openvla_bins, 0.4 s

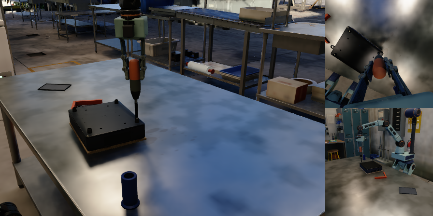R -93 -118 1038, 3 92 40, 99 3 -15, 36. Base. Camera 532, -1 -92 -38

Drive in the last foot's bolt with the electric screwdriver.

128 135 131 128 128 128 50 128 128 128
